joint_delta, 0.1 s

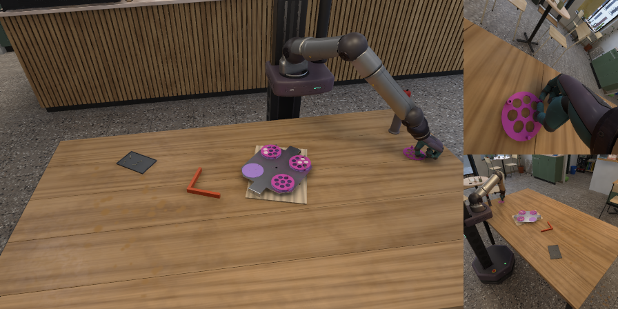R joints -20 70 30 73 -1 15 -51, 505 457 -2, 0 0 -100, 23 97 0, 0, tips 17 35 106, 19 55 108, 7 44 66, -10 42 59, -21 41 54. Torso joints 670. Base. Camera 1454 -401 877, -78 5 -62, 10 99 -4

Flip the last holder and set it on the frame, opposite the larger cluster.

R557489523549490487470501t500503499i500498499m500500500r500500500l500500500 B500500500
